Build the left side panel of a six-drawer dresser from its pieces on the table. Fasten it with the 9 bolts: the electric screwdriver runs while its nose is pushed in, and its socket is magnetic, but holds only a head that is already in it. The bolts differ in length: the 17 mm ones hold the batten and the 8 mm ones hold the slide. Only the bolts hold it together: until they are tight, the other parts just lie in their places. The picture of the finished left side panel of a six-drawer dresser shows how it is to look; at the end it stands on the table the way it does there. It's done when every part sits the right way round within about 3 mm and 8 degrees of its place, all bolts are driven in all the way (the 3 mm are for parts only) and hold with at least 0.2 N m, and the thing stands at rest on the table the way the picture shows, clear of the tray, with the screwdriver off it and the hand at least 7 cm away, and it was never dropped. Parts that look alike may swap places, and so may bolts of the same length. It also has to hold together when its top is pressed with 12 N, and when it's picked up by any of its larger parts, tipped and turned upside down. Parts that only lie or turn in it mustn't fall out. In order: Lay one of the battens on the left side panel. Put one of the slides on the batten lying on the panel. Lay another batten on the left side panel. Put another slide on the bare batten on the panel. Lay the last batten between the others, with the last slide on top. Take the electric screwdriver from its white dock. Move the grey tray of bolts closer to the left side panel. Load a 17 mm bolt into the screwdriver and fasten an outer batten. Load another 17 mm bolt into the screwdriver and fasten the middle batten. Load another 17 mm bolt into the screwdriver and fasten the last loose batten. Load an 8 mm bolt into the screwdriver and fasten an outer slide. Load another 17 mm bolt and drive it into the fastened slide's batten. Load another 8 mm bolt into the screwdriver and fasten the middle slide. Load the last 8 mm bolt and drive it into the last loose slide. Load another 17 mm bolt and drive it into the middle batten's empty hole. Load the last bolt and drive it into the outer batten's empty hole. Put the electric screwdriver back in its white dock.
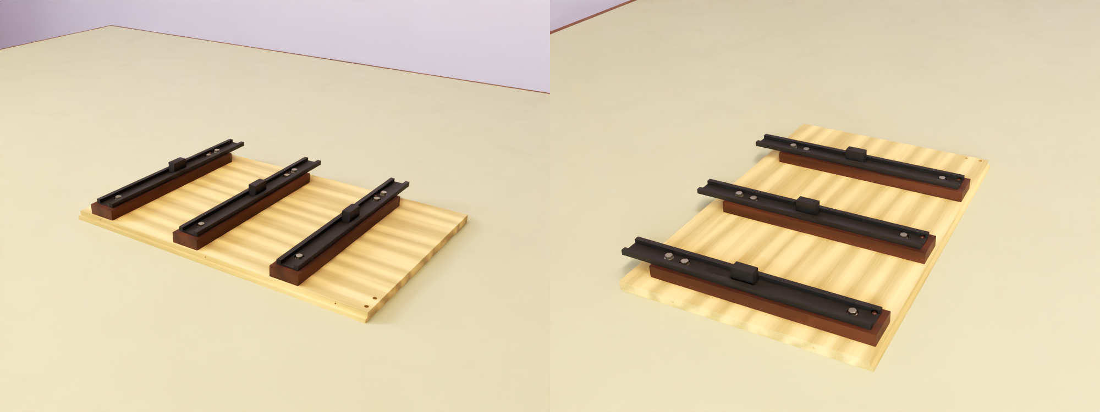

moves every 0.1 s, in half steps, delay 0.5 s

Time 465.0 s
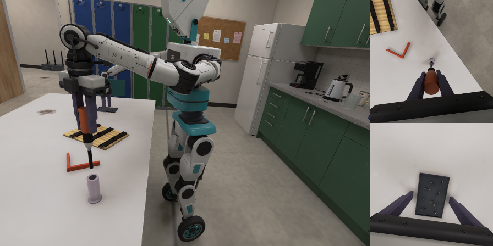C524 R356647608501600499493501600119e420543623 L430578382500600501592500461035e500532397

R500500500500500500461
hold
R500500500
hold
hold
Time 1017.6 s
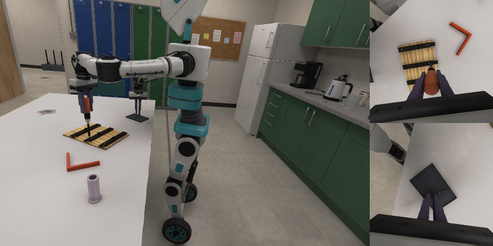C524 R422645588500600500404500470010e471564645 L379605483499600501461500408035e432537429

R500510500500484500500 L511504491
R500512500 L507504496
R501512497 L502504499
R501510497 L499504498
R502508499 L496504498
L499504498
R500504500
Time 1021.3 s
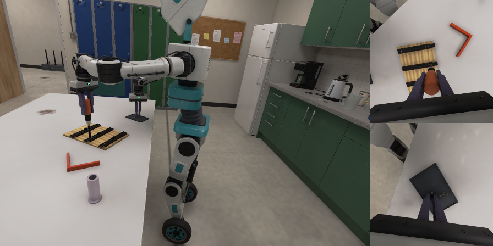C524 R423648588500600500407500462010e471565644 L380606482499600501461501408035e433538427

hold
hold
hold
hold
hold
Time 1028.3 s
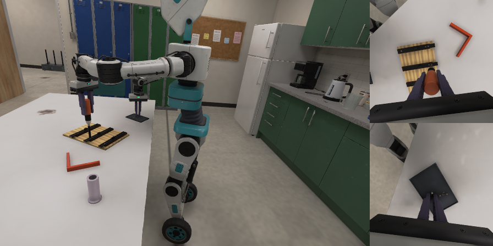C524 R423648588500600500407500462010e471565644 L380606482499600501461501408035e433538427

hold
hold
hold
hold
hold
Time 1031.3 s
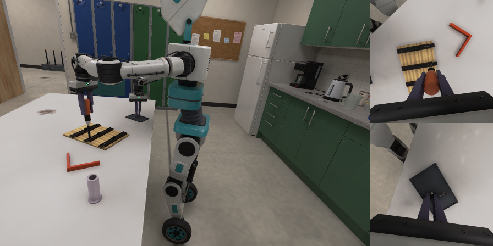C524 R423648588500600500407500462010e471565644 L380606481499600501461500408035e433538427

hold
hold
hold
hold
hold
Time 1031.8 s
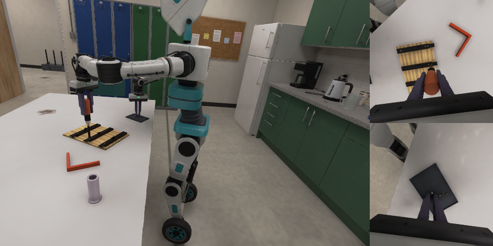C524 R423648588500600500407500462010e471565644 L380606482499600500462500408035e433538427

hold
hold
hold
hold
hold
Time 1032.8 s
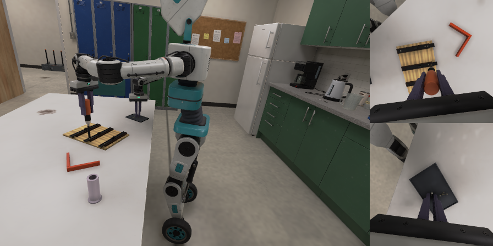C524 R423648588500600500407500462010e471565644 L380606482499600500461500408035e433538427

hold
hold
hold
hold
hold
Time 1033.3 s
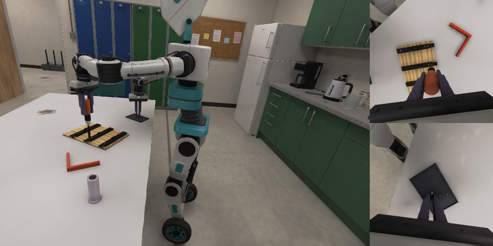C524 R423648588500600500407500462010e471565644 L380606482499600500461500408035e433538427

hold
hold
hold
hold
hold
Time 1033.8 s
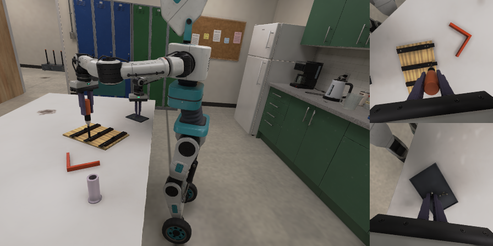C524 R423648588500600500407500462010e471565644 L380606482499600500461500408035e433538427

hold
hold
hold
hold
hold
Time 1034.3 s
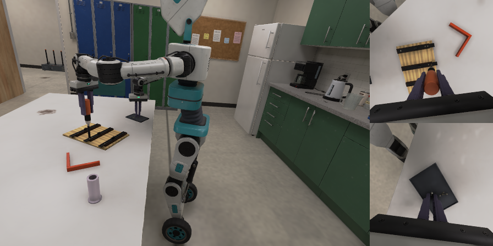C524 R423648588500600500407500462010e471565644 L380606482499600500461500408035e433538427

hold
hold
hold
hold
hold
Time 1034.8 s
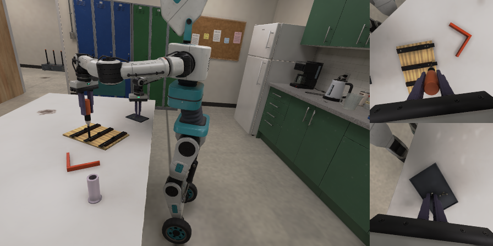C524 R423648588500600500407500462010e471565644 L380606482499600500461500408035e433538427

hold
hold
hold
hold
hold
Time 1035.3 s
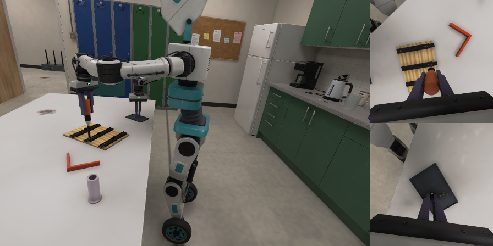C524 R423648588500600500407500462010e471565644 L380606482499600500461500408035e433538427

hold
hold
hold
hold
hold
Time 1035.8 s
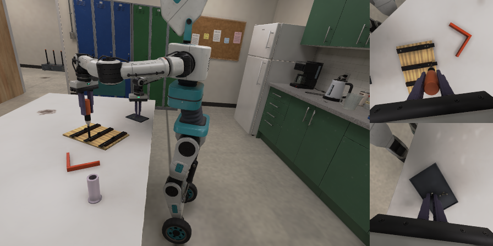C524 R423648588500600500407500462010e471565644 L380606482499600500461500408035e433538427

hold
hold
hold
hold
hold
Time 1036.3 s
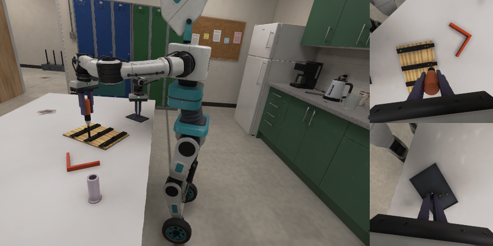C524 R423648588500600500407500462010e471565644 L380606482499600500461500408035e433538427

hold
hold
hold
hold
hold
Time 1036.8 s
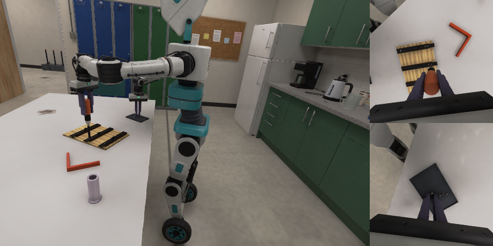C524 R423648588500600500407500462010e471565644 L380606482499600500461500408035e433538427

hold
hold
hold
hold
hold
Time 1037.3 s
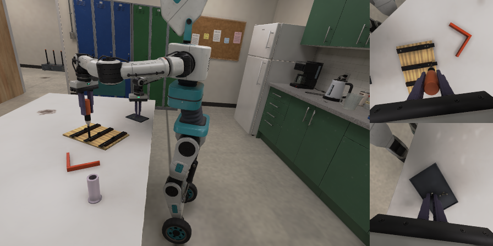C524 R423648588500600500407500462010e471565644 L380606482499600500461500408035e433538427

hold
hold
hold
hold
hold
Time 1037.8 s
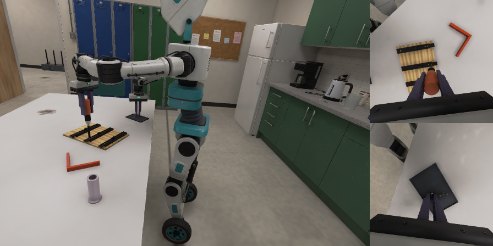C524 R423648588500600500407500462010e471565644 L380606482499600500461500408035e433538427

hold
hold
hold
hold
hold
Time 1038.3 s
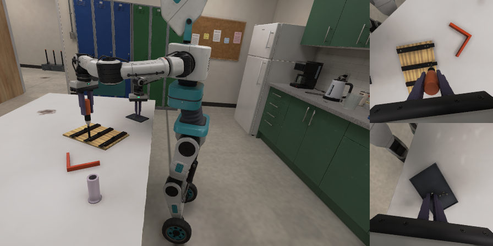C524 R423648588500600500407500462010e471565644 L380606482499600500461500408035e433538427

hold
hold
hold
hold
hold
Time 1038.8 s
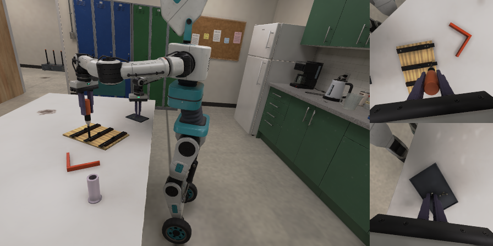C524 R423648588500600500407500462010e471565644 L380606482499600500461500408035e433538427

hold
hold
hold
hold
hold
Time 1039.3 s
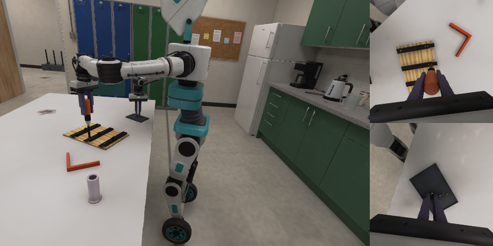C524 R423648588500600500407500462010e471565644 L380606482499600500461500408035e433538427

hold
hold
hold
hold
hold
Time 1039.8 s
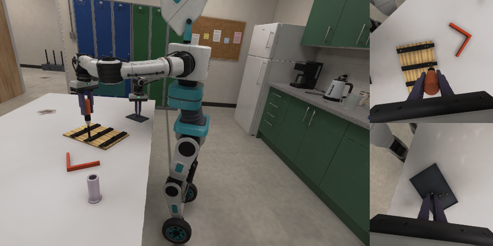C524 R423648588500600500407500462010e471565644 L380606482499600500461500408035e433538427

hold
hold
hold
hold
hold
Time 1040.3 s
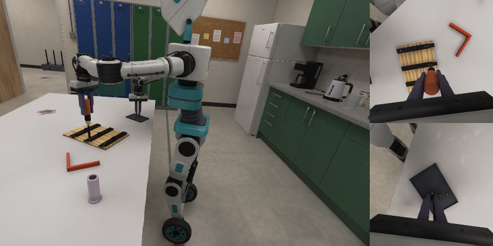C524 R423648588500600500407500462010e471565644 L380606482499600500461500408035e433538427

hold
hold
hold
hold
hold
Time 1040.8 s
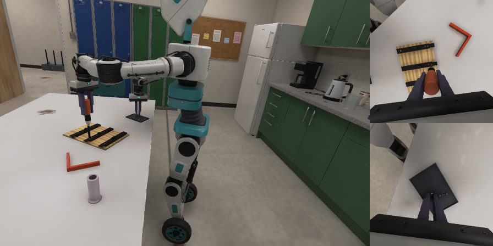C524 R423648588500600500407500462010e471565644 L380606482499600500461500408035e433538427

hold
hold
hold
hold
hold
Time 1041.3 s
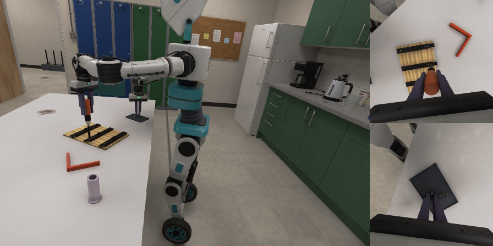C524 R423648588500600500407500462010e471565644 L380606482499600500461500408035e433538427

hold
hold
hold
hold
hold
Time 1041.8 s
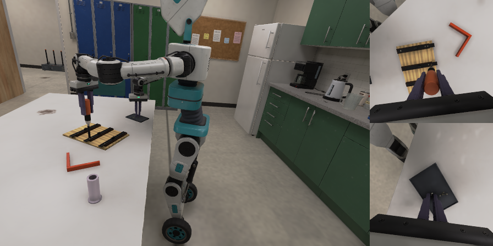C524 R423648588500600500407500462010e471565644 L380606482499600500461500408035e433538427

hold
hold
hold
hold
hold
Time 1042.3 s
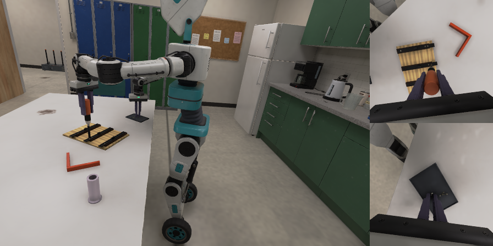C524 R423648588500600500407500462010e471565644 L380606482499600500461500408035e433538427

hold
hold
hold
hold
hold
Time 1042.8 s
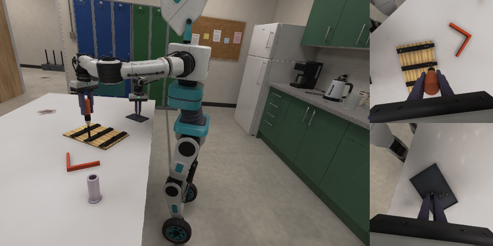C524 R423648588500600500407500462010e471565644 L380606482499600500461500408035e433538427

hold
hold
hold
hold
hold
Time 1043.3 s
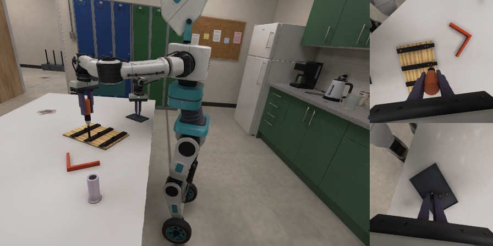C524 R423648588500600500407500462010e471565644 L380606482499600500461500408035e433538427

hold
hold
hold
L501500502
L504498502
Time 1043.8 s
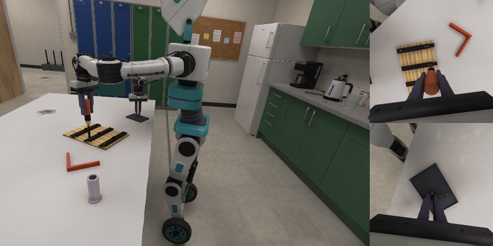C524 R423648588500600500407500462010e471565644 L380606482499600500461500408035e433538427

hold
L501498502
L499498503
hold
L499500498
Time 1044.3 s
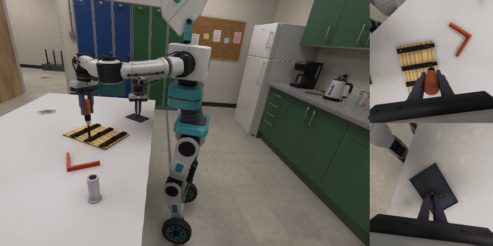C524 R423648588500600500407500462010e471565644 L380606482499600500461500408035e433538427

L498502497
hold
hold
hold
hold
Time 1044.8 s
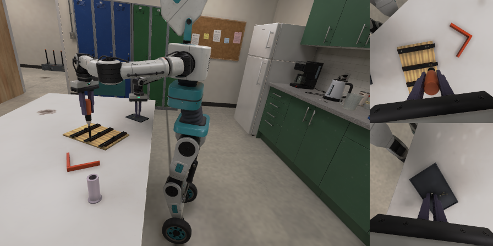C524 R423648588500600500407500462010e471565644 L381606482499600500461500408035e433538427

hold
hold
hold
hold
hold
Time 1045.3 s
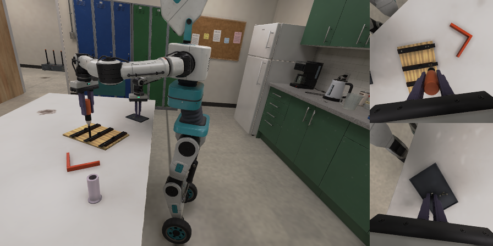C524 R423648588500600500407500462010e471565644 L381606482499600501461501408035e433538427

hold
hold
hold
hold
hold
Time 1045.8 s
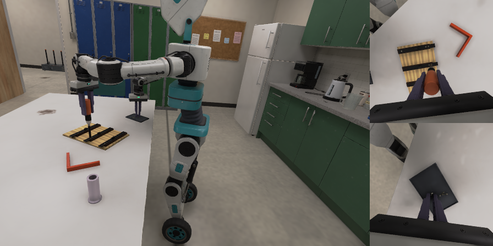C524 R423648588500600500407500462010e471565644 L381606482499600501461501408035e433538427

hold
hold
hold
hold
hold
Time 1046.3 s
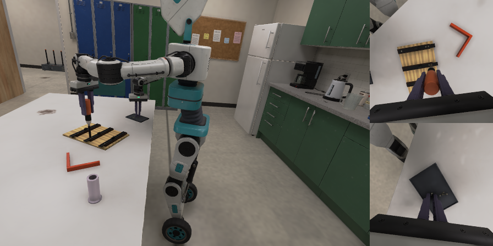C524 R423648588500600500407500462010e471565644 L381606482499600501461501408035e433538427

hold
hold
hold
hold
hold
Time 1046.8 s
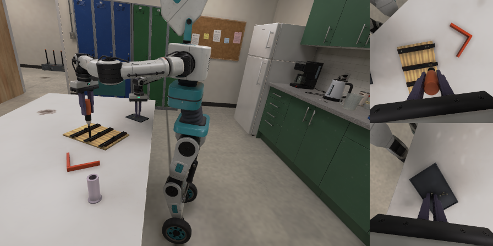C524 R423648588500600500407500462010e471565644 L381606482499600501461501408035e433538427

hold
hold
hold
hold
hold
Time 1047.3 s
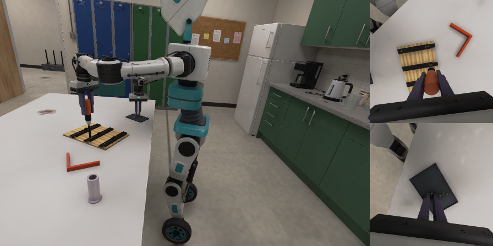C524 R423648588500600500407500462010e471565644 L381606482499600501461501408035e433538427

hold
hold
hold
hold
hold
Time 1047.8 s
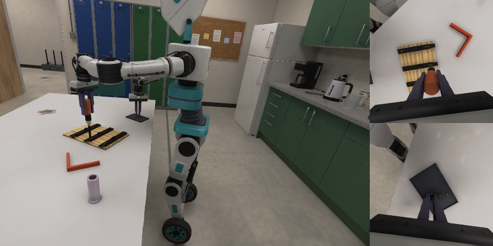C524 R423648588500600500407500462010e471565644 L381606482499600501461501408035e433538427

hold
hold
hold
hold
hold
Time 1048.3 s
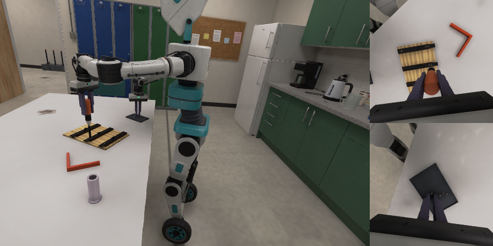C524 R423648588500600500407500462010e471565644 L381606482499600501461501408035e433538427

hold
hold
hold
hold
hold
